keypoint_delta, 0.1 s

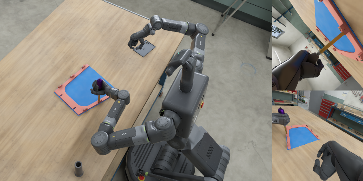R 165 1437 1374, -3 94 -35, -100 0 9, 0, tips 18 36 106, 19 58 108, 6 44 74, -10 40 66, -21 39 59. L -100 1477 1064, -99 9 -13, 12 -15 -98, 0, tips 36 -63 103, 20 -35 71, 5 -34 71, -9 -30 67, -21 -29 65. Base. Camera 1631, 10 80 59, 99 -12 0

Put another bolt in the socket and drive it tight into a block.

R500500500t500500500i500500500m500500500r500500499l500500499 L499506499501497499500498499t499498499i501492486m499491487r499489486l499490482 B500500500
